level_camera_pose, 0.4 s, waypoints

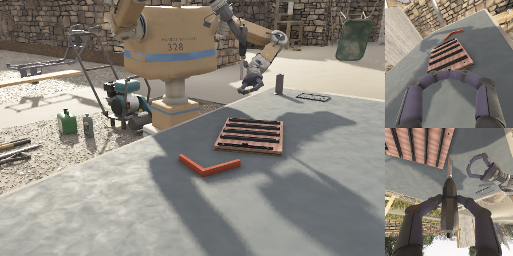R 184 116 1323, 56 83 3, -3 -2 100, 22, tips 0 -18 145, 0 21 146. L 237 330 1414, -24 28 -93, -87 37 33, 0, tips 0 8 130, 0 -5 130. Base. Camera 1196, 0 33 95, 100 0 0
R546529581556583503497498600022t500500500i500500500 L559582603476528407413537533000t500500500i500500500 B500500500

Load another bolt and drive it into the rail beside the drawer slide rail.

R549526591556583508488498599007t500531482i500455472 L553585595478502402402502522000t500496498i500506496
